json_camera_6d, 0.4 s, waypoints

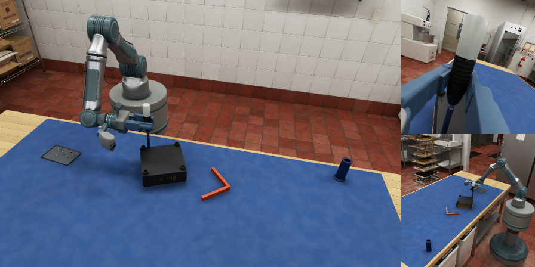R -206 -32 1178, 99 12 -8, -13 58 -80, 26. Base. Camera 884, 3 -81 -59
{"arm": {"position": [-0.206, -0.032, 1.178], "rotation": [0.053, -0.803, -0.594, -0.132, 0.584, -0.801], "gripper": 0.026}, "base": [0.000, 0.000, 0.000]}

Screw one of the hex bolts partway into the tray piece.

{"arm": {"position": [-0.206, -0.030, 1.179], "rotation": [0.054, -0.801, -0.596, -0.133, 0.586, -0.799], "gripper": 0.000}, "base": [0.000, 0.000, 0.000]}
